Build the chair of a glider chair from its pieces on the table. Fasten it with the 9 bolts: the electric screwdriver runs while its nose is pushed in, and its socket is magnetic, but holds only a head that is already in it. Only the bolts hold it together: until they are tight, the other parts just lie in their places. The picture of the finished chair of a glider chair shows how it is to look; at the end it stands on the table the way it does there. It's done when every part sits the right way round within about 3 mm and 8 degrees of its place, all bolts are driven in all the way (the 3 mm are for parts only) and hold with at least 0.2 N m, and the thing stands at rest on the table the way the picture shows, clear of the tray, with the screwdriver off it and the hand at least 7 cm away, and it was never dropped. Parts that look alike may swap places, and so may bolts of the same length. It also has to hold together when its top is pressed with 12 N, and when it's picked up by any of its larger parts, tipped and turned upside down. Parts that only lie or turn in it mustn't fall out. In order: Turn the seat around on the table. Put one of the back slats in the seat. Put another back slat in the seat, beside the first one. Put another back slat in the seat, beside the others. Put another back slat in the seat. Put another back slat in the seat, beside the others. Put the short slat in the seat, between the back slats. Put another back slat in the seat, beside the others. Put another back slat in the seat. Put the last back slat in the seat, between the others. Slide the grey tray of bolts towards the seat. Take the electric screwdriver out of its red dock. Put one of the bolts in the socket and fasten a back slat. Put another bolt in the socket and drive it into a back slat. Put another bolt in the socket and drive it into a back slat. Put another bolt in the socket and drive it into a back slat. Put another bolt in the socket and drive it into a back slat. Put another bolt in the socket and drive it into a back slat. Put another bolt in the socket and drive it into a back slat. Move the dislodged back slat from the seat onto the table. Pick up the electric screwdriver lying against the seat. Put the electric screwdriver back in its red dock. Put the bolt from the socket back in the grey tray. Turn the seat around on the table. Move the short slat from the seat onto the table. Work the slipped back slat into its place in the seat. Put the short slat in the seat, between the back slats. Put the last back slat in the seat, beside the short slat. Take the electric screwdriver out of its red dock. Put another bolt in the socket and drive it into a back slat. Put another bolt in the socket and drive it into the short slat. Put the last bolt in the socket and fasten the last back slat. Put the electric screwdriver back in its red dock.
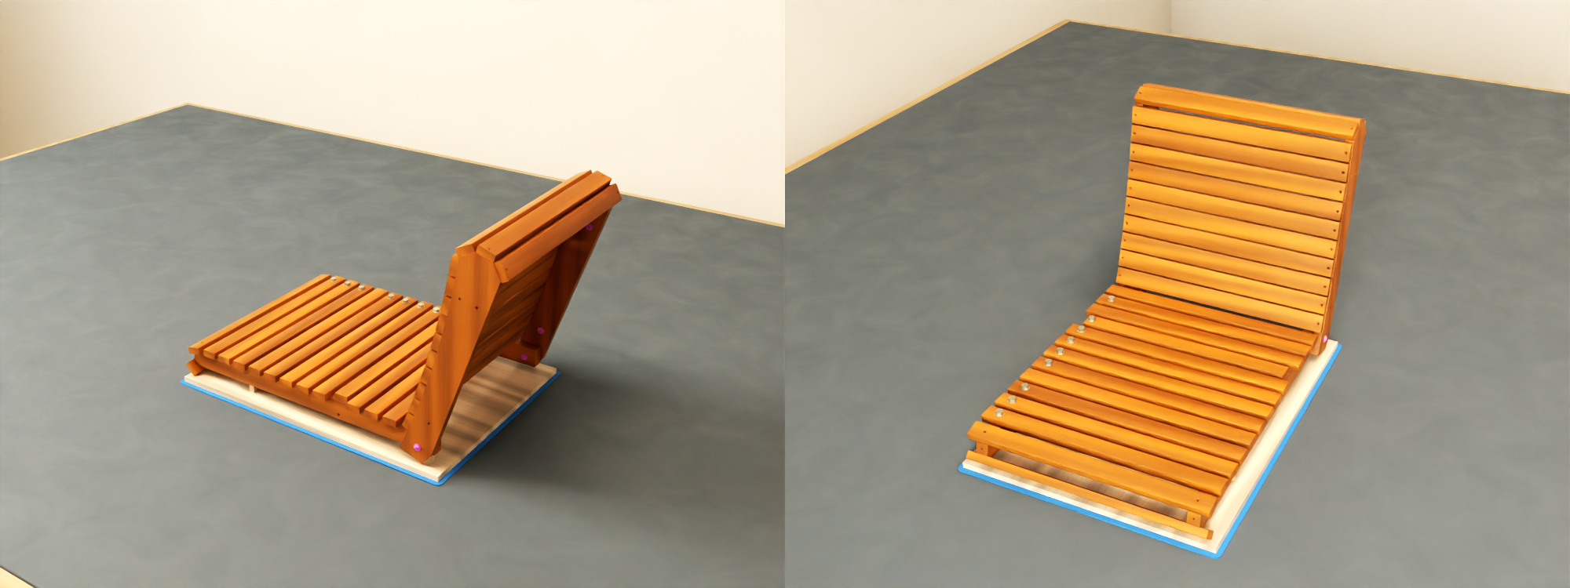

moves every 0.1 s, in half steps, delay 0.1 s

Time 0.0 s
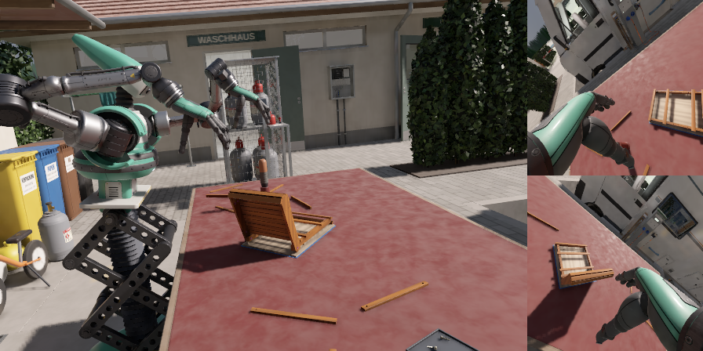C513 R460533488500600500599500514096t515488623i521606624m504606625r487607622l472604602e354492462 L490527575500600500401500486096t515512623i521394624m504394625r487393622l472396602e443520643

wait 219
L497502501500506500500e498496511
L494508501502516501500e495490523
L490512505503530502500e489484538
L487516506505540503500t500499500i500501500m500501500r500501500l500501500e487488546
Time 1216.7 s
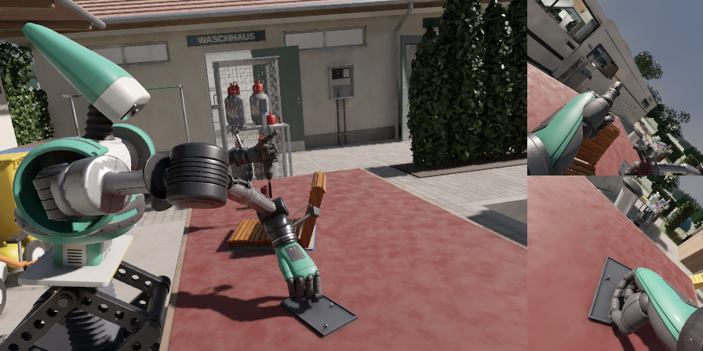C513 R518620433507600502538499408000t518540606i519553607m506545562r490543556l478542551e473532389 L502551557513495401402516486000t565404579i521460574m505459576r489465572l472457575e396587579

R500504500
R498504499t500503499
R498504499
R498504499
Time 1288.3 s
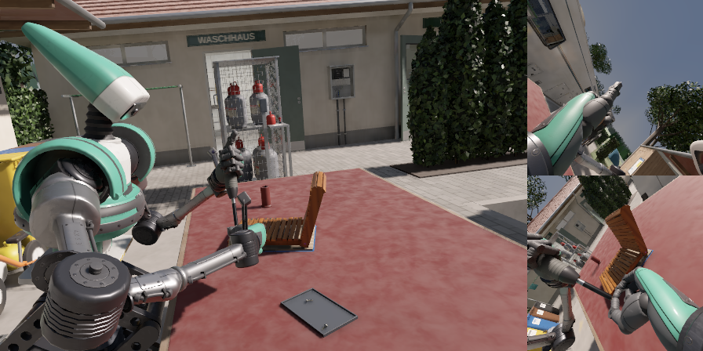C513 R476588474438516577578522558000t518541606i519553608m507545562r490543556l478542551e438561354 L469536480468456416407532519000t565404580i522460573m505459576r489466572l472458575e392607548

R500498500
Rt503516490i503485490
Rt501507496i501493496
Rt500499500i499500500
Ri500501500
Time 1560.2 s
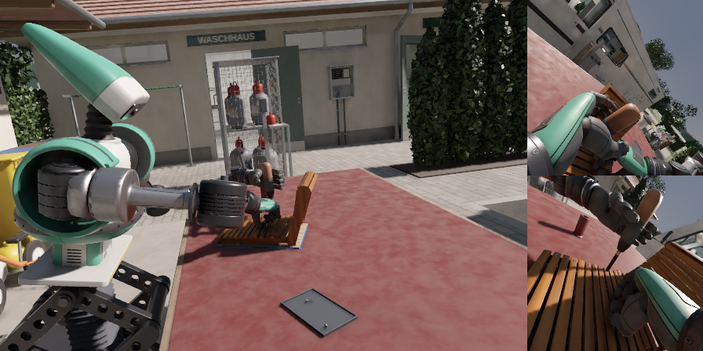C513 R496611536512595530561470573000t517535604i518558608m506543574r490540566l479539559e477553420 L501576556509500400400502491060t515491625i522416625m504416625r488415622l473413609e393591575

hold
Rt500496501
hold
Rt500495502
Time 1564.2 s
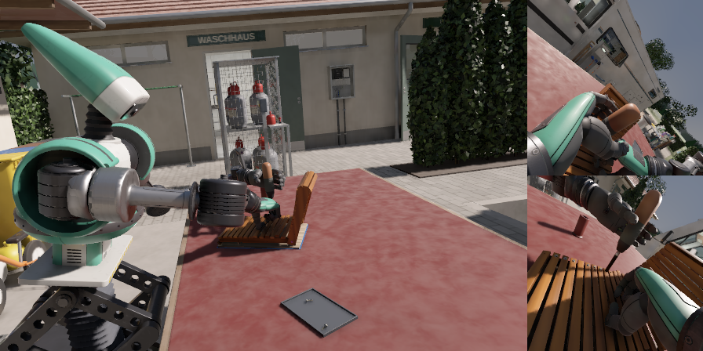C513 R496610536511595529561470573005t518531604i518558608m506543574r490540566l479539559e477552420 L501576556509500400400502491060t515491625i522416625m504416625r488415622l473413609e393591575

Rt500495502
Rt500495501
hold
hold
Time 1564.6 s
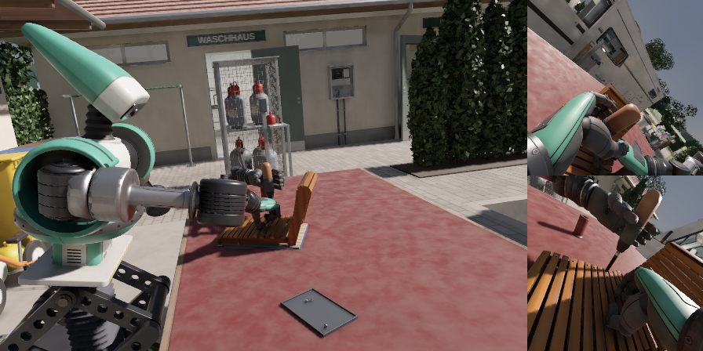C513 R496610536511595529561470573005t518531605i518558608m506543574r490540566l479539559e477552420 L501576556509500400400502491060t515491625i522416625m504416625r488415622l473413609e393591575

hold
Rt500494502
Rt500495502
hold
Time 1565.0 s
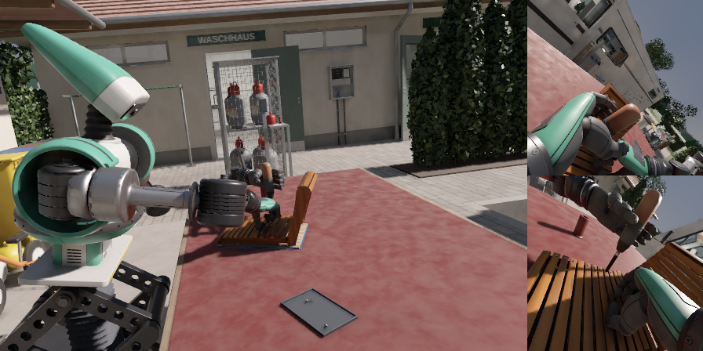C513 R496610536511595529561470573005t518531604i518558608m506543574r490540566l479539559e477552420 L501576556509500400400502491060t515491625i522416625m504416625r488415622l473413609e393591575

Rt500495501
Rt499493503
Rt500495502
Rt500494502
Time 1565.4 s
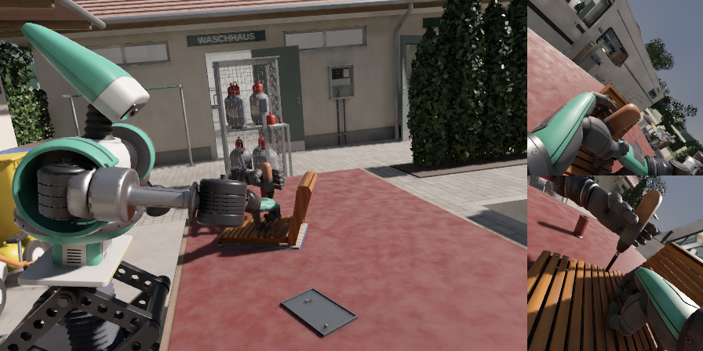C513 R496610536511595529561470573005t518531605i518558608m506543574r490540566l479539559e477552420 L501576556509500400400502491060t515491625i522416625m504416625r488415622l473413609e393591575

Rt500495501
hold
Rt500494501
Rt500495501
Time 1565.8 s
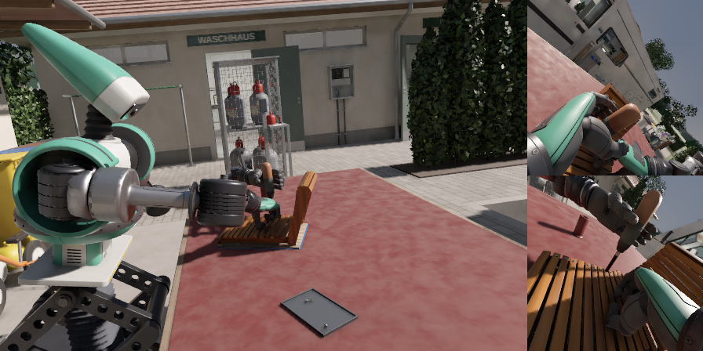C513 R496610536511595529561470573005t518531605i518558608m506543574r490540566l479539559e477552420 L501576556509500400400502491060t515491625i522416625m504416625r488415622l473413609e393591575

Rt500494502
Rt500495502
Rt500494502
Rt500493503
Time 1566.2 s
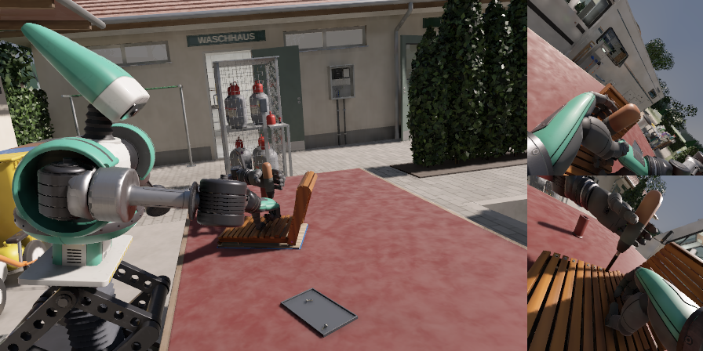C513 R496610536511595529561470573005t518531605i518558608m506543574r490540566l479539559e477552420 L501576556509500400400502491060t515491625i522416625m504416625r488415622l473413609e393591575

Rt500495502
Rt500495501
hold
Rt500494501
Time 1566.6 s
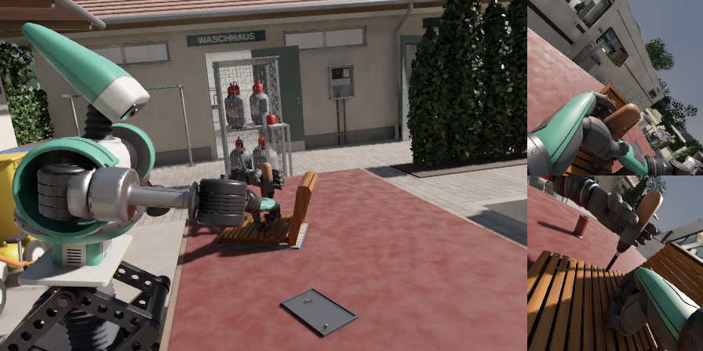C513 R496610536511595529561470573005t518531605i518558608m506543574r490540566l479539559e477552420 L501576556509500400400502491060t515491625i522416625m504416625r488415622l473413609e393591575

Rt500495502
hold
hold
Rt500495501
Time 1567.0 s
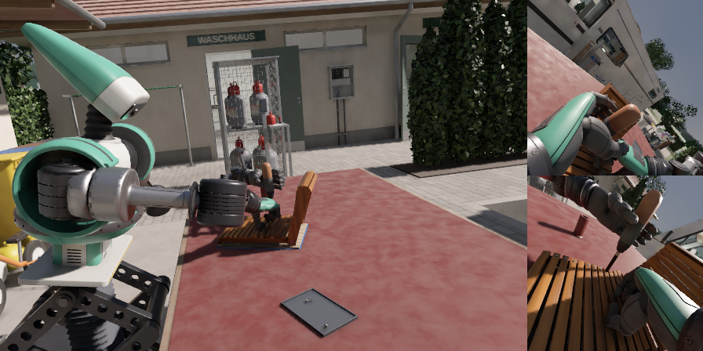C513 R496610536511595529561470573005t518531605i518558608m506543574r490540566l479539559e477552420 L501576556509500400400502491060t515491625i522416625m504416625r488415622l473413609e393591575

Rt500493503
R498508499t500495501 Lt500505500i499494501m500494500r500494500l500496499
R498500499t500494502 Lt500507500i499492501m500492500r500492500l500494499
R498482499t500495501
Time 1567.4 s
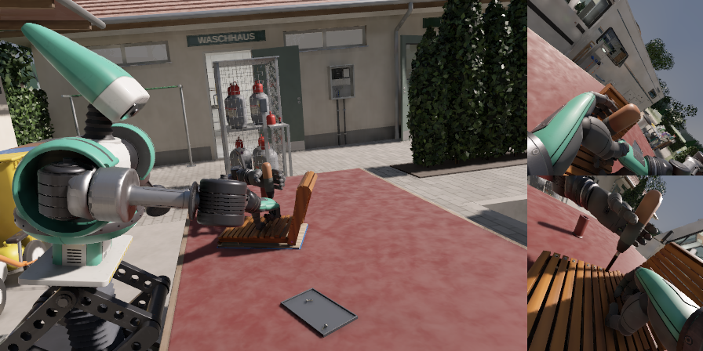C513 R496610536511595529561470573005t518531605i518558608m506543574r490540566l479539559e477552420 L501576556509500400400502491066t515493625i521412626m504413625r488412622l473411609e393591575

R500458500t500496501 Ll500497499
R500452500t499502501
R500470500t499505502 Lm500499500
Rt499506502
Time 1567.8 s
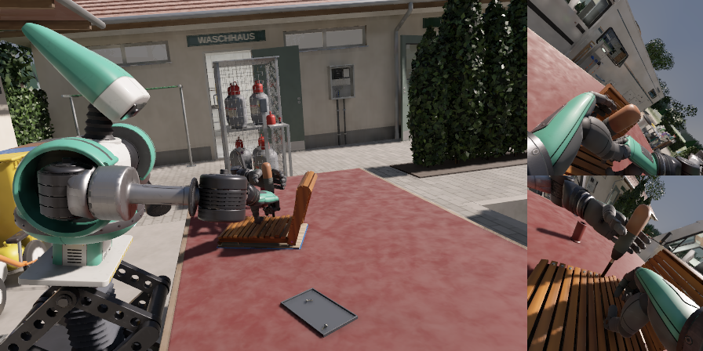C513 R496603536512595530561469573007t517529607i518558608m506543574r490540566l479539559e478549419 L501576556509500400400502491075t515498625i521408626m504408625r488407622l473406607e393591575

Rt500506500
Rt501505499
Rt501504498
hold
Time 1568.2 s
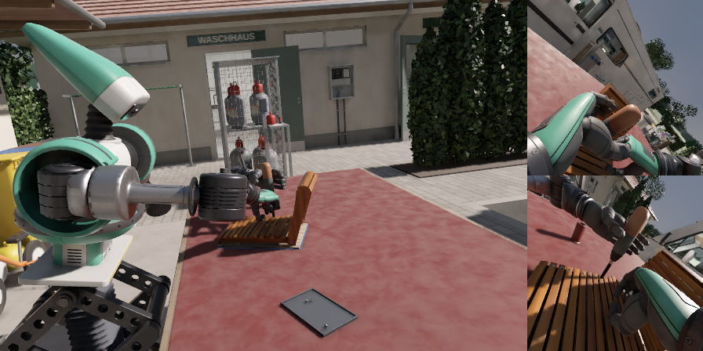C513 R496603536512595530561469573001t517535607i518558608m506543574r490540566l479539559e478549419 L501576556509500400400502491076t515498625i521408626m504408625r488407622l473406607e393591575

hold
hold
hold
hold
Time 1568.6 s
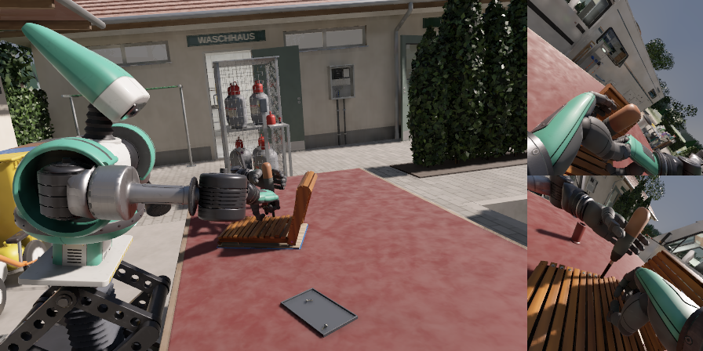C513 R496603536512595530561469573000t518536606i518558608m506543574r490540566l479539559e478549419 L501576556509500400400502491076t515498625i521408626m504408625r488407622l473406607e393591575

hold
R499500497 L499500497
R501500496 L501500496 B500502500
R500500493 L500500493 B500503500
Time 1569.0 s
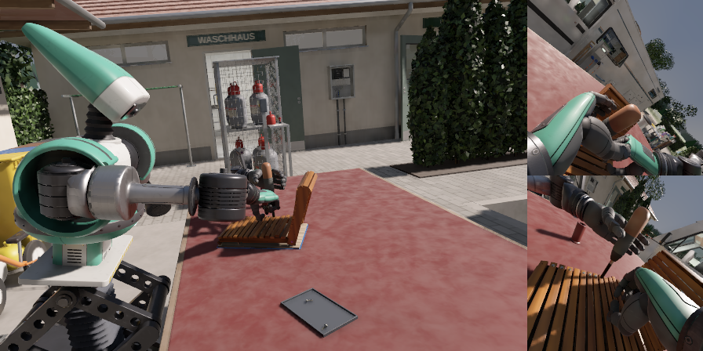C513 R496603536512595530561469573000t518536606i518558608m506543574r490540566l479539559e478549419 L501576555509500400400502491076t515498625i521408626m504408625r488407622l473406607e393591575

R501500491 L501500491 B500505500
R499500490 L502500489 B500506500
R502500487e500490488 L503498485 B500507500
R501500484 L501500484 B500508500
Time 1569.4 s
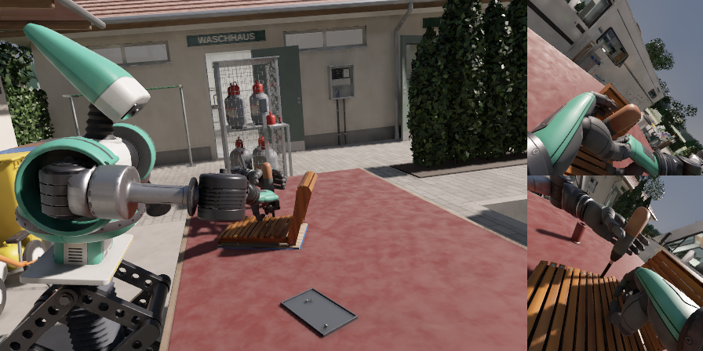C513 R496603536512595530561469573000t518536606i518558608m506543574r490540566l479539559e477549419 L501576555509500400400502491076t515498625i521408626m504408625r488407622l473406607e393592576

R503498481 L500500481 B500509500
R503500478 L501500479 B500511500
R503500478 L503500478 B500512500
R505500474 L503500473 B500513500
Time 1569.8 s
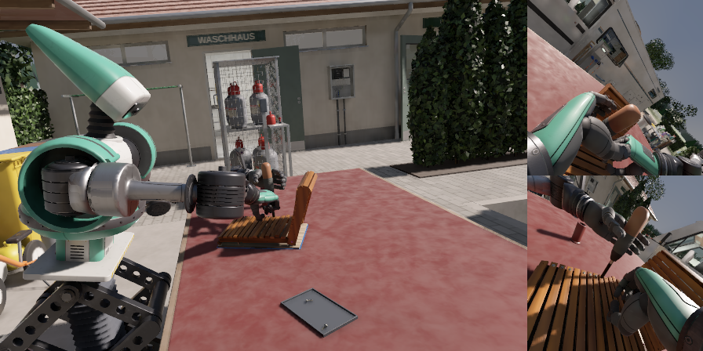C513 R496603536512595530561469573000t518536606i518558608m506543574r490540566l479539559e477548419 L501576555510500400400502490076t515498625i521408626m504408625r488407622l473406607e392592579

R503500473 L503500473 B500513500
R504500469 L504498472 B500514500
R504500469 L504500469 B500515500
R504500469 L505500467 B500516500
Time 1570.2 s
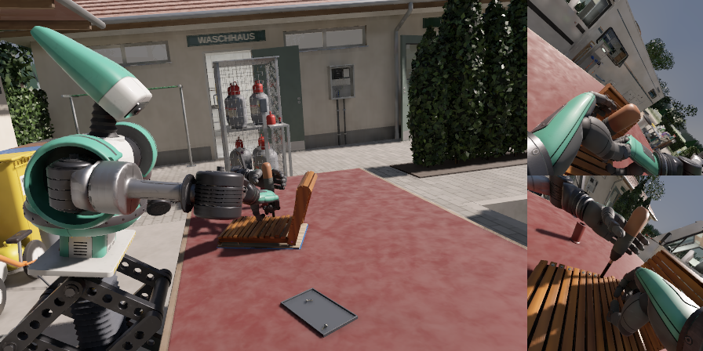C513 R496603536512595530561469573000t518536606i518558608m506543574r490540566l479539559e476548419 L501576555509500400400502491076t515498625i521408626m504408625r488407622l473406607e391593583

R504500469 L504500469 B500517500
R504498464 L503498466 B500517500
R504498464e498488467 L504500464 B501518500
R505500463 L504500462 B501518500
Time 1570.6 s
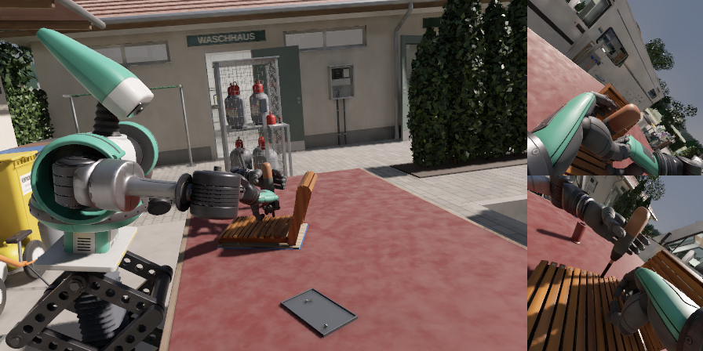C513 R496603536512595530561469573000t518536606i518558608m506543574r490540566l479539559e474548419 L501576555509500400400502491076t515498625i521408626m504408625r488407622l473406607e390594588

R505500463 L505500463 B500518500
R504500464 L504500464 B500518501
R502498463 L502498463e502498501 B500519500
R504500464 L504498464 B500519500
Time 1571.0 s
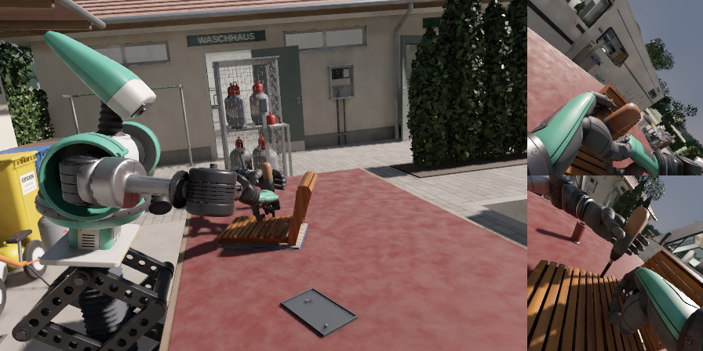C513 R496603536512595530561469573000t518536606i518558608m506543574r490540566l479539559e472546419 L501576555510500400400502490076t515498625i521408626m504408625r488407622l473406607e390596594

R507500464 L506500466 B500518500
R505500463 L505500463 B500518501
R505500463 L504498462 B500518500
R504500464 L502498463 B500518500
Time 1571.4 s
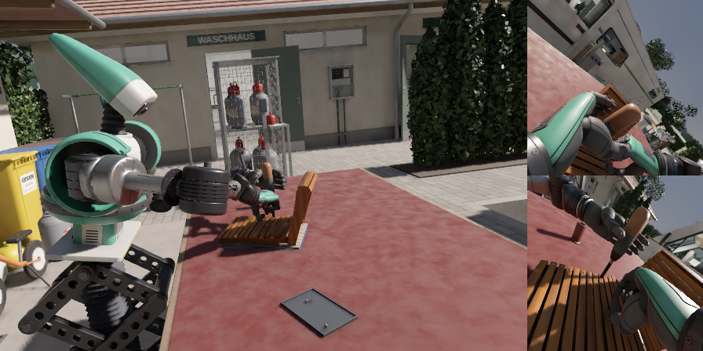C513 R496603536512595530561469573000t518536606i518558608m506543574r490540566l479539559e469545420 L501576555510500400400502490076t515498625i521408626m504408625r488407622l473406607e390596601

R503498466 L503498466 B500517500
R505500467e489486473 L505500467 B500517500
R505500467 L505500467 B500516500
R503500471 L504500469 B501515500
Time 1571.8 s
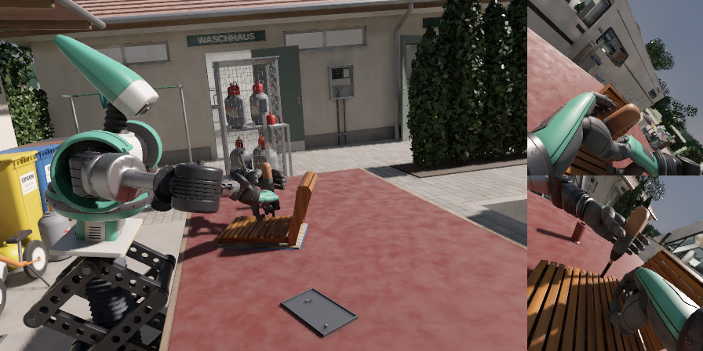C513 R496603536512595530561469573000t518536606i518558608m506543574r490540566l479539559e466544421 L501576555509500400400502491076t515498625i521408626m504408625r488407622l473406607e390597607

R504500472 L504500472 B500514500
R504498472 L503498473 B500514500
R503500473 L502500475 B500513500
R501498477 L501498477 B500512500
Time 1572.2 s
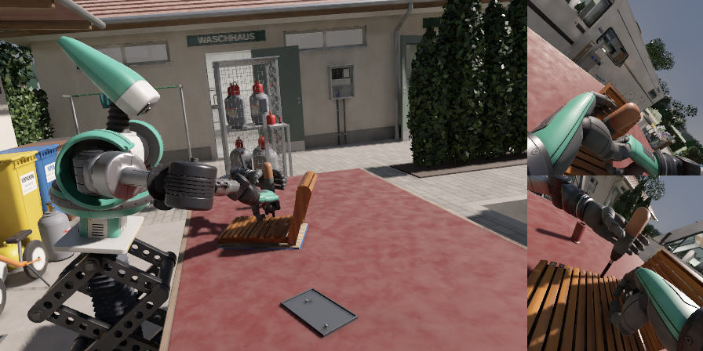C513 R496603536512595530561469573000t518536606i518558608m506543574r490540566l479539559e462543422 L501576555510500400400502490076t515498625i521408626m504408625r488407622l473406607e391597612

R501500479 L503500481 B500510500
R503500481 L503500481 B500509500
R501500484 L501500484 B500508500
R503500485 L503500485 B500507500
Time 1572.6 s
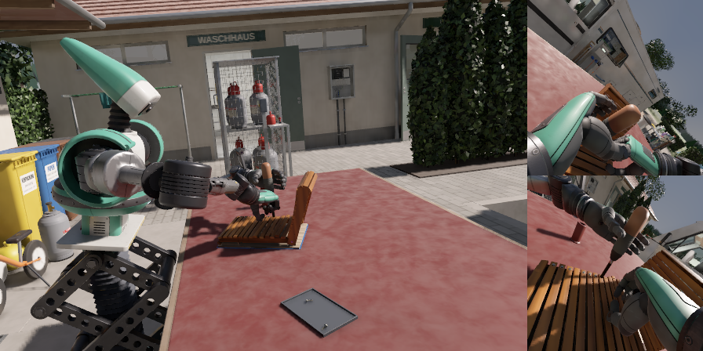C513 R496603536512595530561469573000t518536606i518558608m506543574r490540566l479539559e460542422 L501576555510500400400502490076t515498625i521408626m504408625r488407622l473406607e391598615

R500498488 L500498488 B500506500
R501498491 L501498491 B500505500
R502500494 L500500493
B500502500
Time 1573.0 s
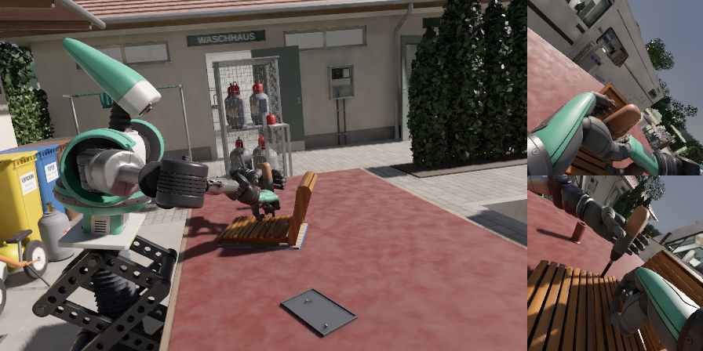C513 R496603536512595530561469573000t518536606i518558608m506543574r490540566l479539559e458542423 L501576555510500400400502490076t515498625i521408626m504408625r488407622l473406607e392598618

R499500497
hold
hold
hold
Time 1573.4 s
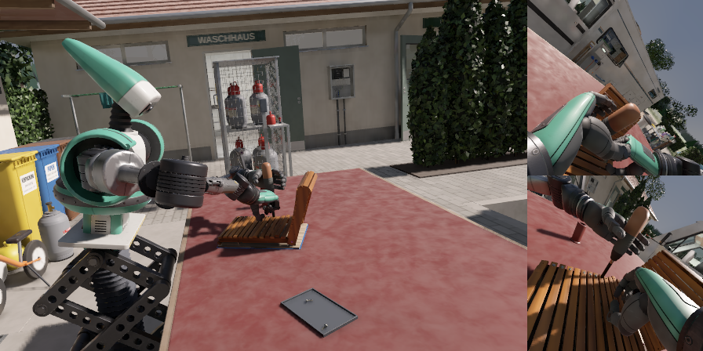C513 R496603536512595530561469573000t518536606i518558608m506543574r490540566l479539559e458542423 L501576555510500400400502490076t515498625i521408626m504408625r488407622l473406607e392598618

hold
L500498500
hold
hold
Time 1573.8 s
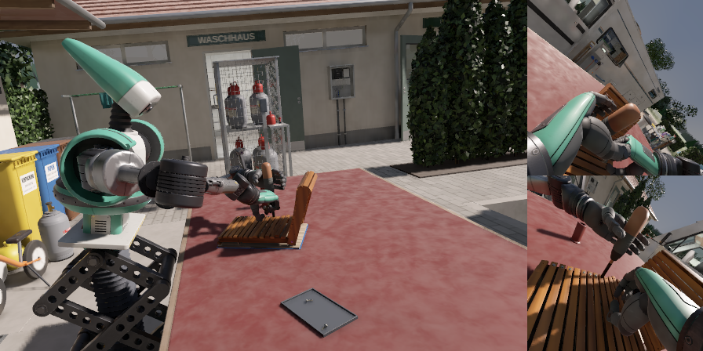C513 R496603536512595530561469573000t518536606i518558608m506543574r490540566l479539559e458542423 L501576555510500400400502490076t515498625i521408626m504408625r488407622l473406607e392598618

hold
hold
hold
hold
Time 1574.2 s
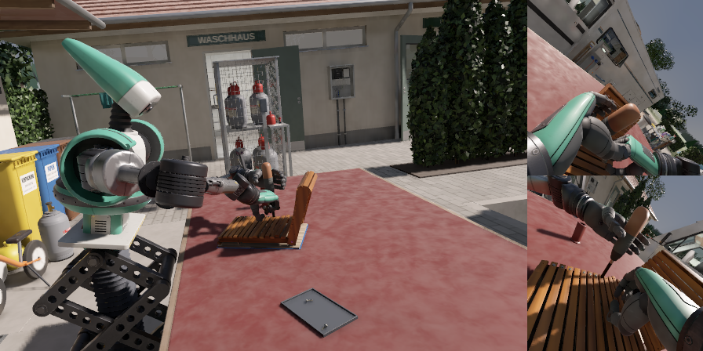C513 R496603536512595530561469573000t518536606i518558608m506543574r490540566l479539559e458542423 L501576555510500400400502490076t515498625i521408626m504408625r488407622l473406607e392598618

hold
hold
hold
hold
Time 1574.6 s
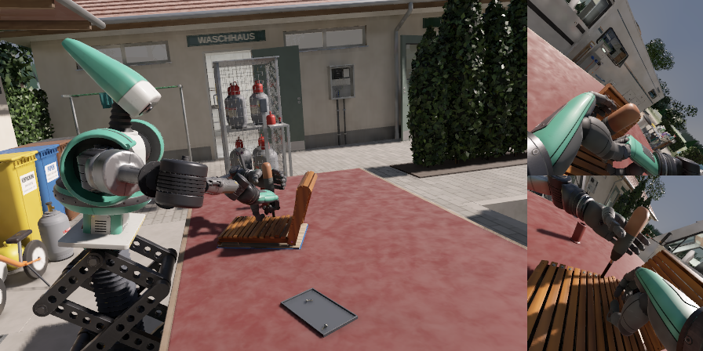C513 R496603536512595530561469573000t518536606i518558608m506543574r490540566l479539559e458542423 L501576555510500400400502490076t515498625i521408626m504408625r488407622l473406607e392598618

hold
hold
hold
hold
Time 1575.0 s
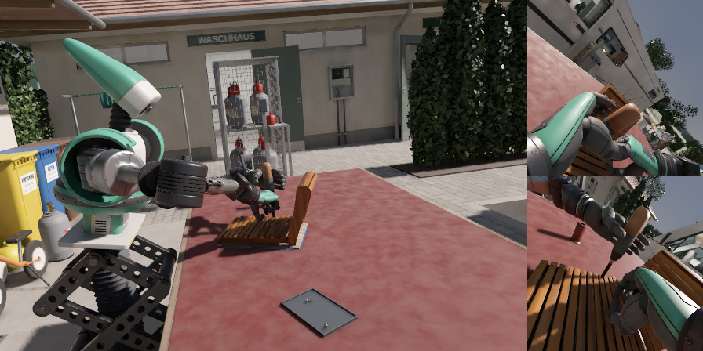C513 R496603536512595530561469573000t518536606i518558608m506543574r490540566l479539559e458542423 L501576555510500400400502490076t515498625i521408626m504408625r488407622l473406607e392598618

hold
hold
hold
hold
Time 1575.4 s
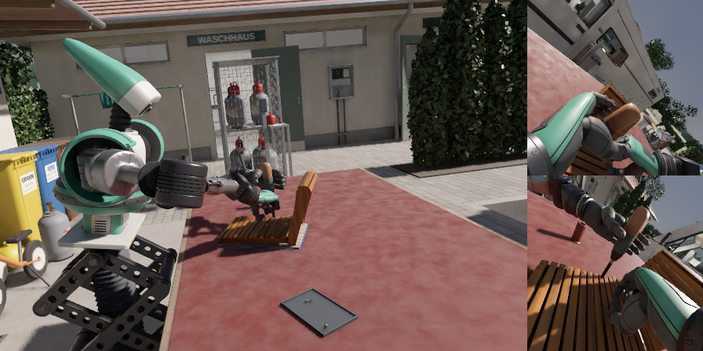C513 R496603536512595530561469573000t518536606i518558608m506543574r490540566l479539559e458542423 L501576555510500400400502490076t515498625i521408626m504408625r488407622l473406607e392598618

hold
hold
hold
hold
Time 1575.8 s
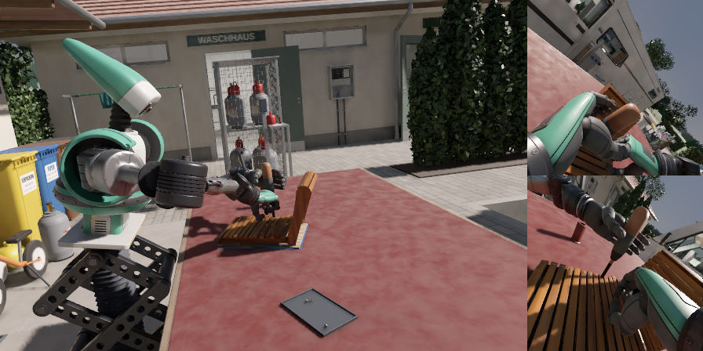C513 R496603536512595530561469573000t518536606i518558608m506543574r490540566l479539559e458542423 L501576555510500400400502490076t515498625i521408626m504408625r488407622l473406607e392598618

hold
hold
hold
hold
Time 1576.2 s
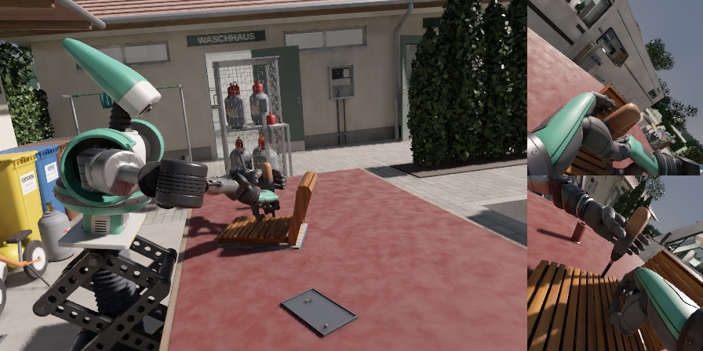C513 R496603536512595530561469573000t518536606i518558608m506543574r490540566l479539559e458542423 L501576555510500400400502490076t515498625i521408626m504408625r488407622l473406607e392598618

hold
hold
hold
hold
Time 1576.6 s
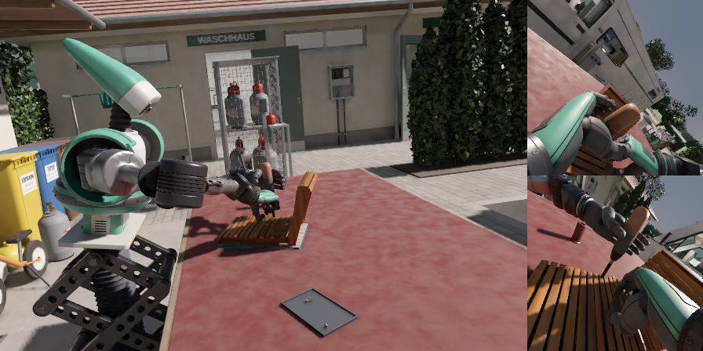C513 R496603536512595530561469573000t518536606i518558608m506543574r490540566l479539559e458542423 L501576555510500400400502490076t515498625i521408626m504408625r488407622l473406607e392598618

hold
hold
hold
hold
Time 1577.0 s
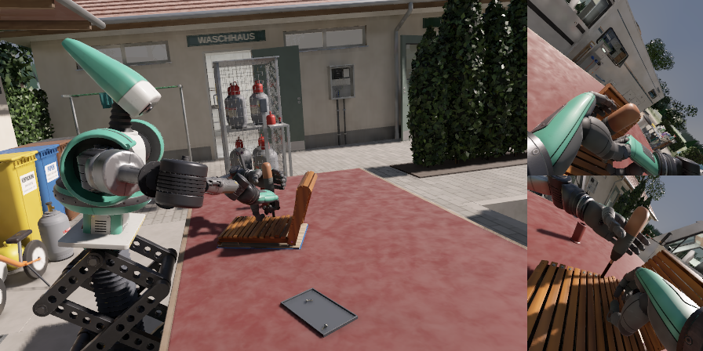C513 R496603536512595530561469573000t518536606i518558608m506543574r490540566l479539559e458542423 L501576555510500400400502490076t515498625i521408626m504408625r488407622l473406607e392598618

hold
hold
hold
hold
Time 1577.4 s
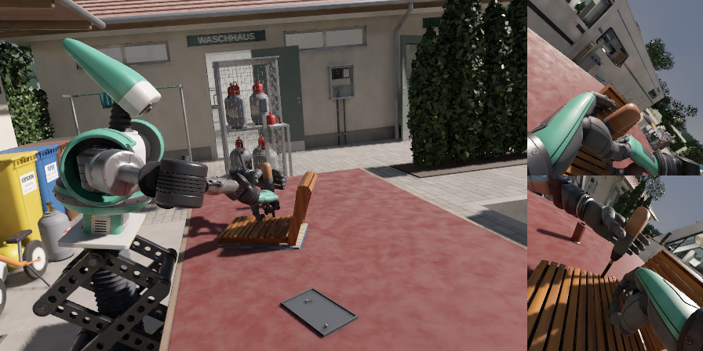C513 R496603536512595530561469573000t518536606i518558608m506543574r490540566l479539559e458542423 L501576555510500400400502490076t515498625i521408626m504408625r488407622l473406607e392598618

hold
hold
hold
hold
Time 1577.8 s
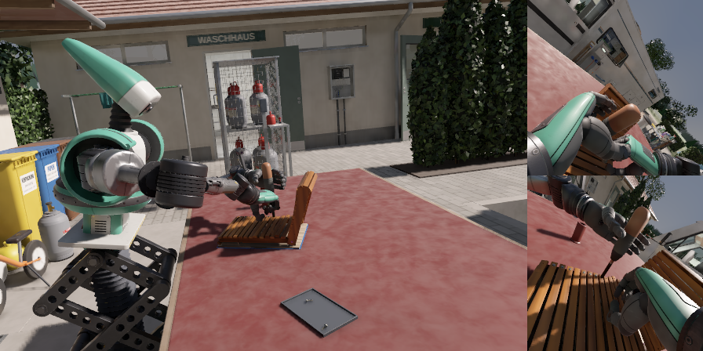C513 R496603536512595530561469573000t518536606i518558608m506543574r490540566l479539559e458542423 L501576555510500400400502490076t515498625i521408626m504408625r488407622l473406607e392598618

hold
hold
hold
hold
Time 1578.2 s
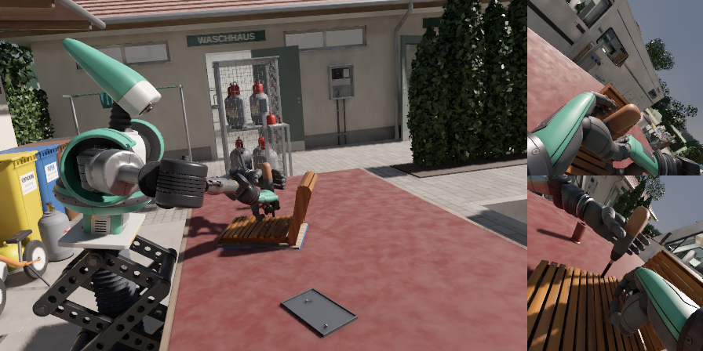C513 R496603536512595530561469573000t518536606i518558608m506543574r490540566l479539559e458542423 L501576555510500400400502490076t515498625i521408626m504408625r488407622l473406607e392598618

hold
hold
hold
R500490500
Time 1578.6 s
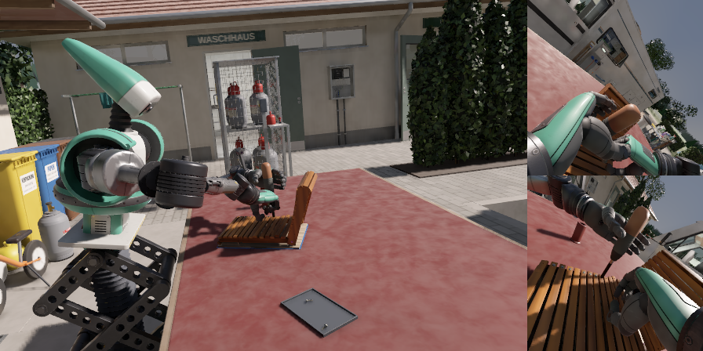C513 R496603536512595530561469573000t518536606i518558608m506543574r490540566l479539559e458542423 L501576555510500400400502490076t515498625i521408626m504408625r488407622l473406607e392598618

R502474501500502500500
R509454501499506502500
R517438504498512506500
R529422507497520512500
